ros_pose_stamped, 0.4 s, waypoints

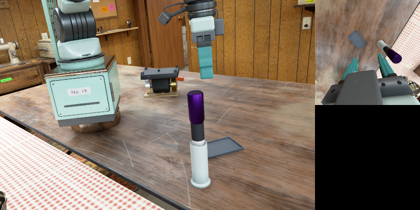R 372 -353 253, 4 -2 -100, -20 -98 1, 60. Camera 243 -975 408, 0 94 -35, 99 -4 -10
pose: {position: {x: 0.3720, y: -0.3532, z: 0.2533}, orientation: {x: 0.995, y: -0.098, z: 0.023, w: 0.008}}
gripper: {position: 0.0601}

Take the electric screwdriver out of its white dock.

pose: {position: {x: 0.3288, y: -0.4416, z: 0.2520}, orientation: {x: 0.997, y: -0.072, z: -0.001, w: -0.001}}
